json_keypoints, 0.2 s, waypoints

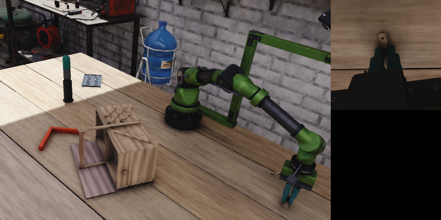R 162 544 30, 0 0 -100, -18 98 0, 11. Camera 1016 626 708, -71 -51 -49, -63 77 12
{"arm": {"points": [162.0, 543.6, 150.4, 164.9, 528.4, 30.4, 159.3, 558.8, 30.4]}}

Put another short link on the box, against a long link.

{"arm": {"points": [179.5, 514.0, 178.4, 179.8, 500.0, 58.5, 177.5, 527.3, 58.4]}}
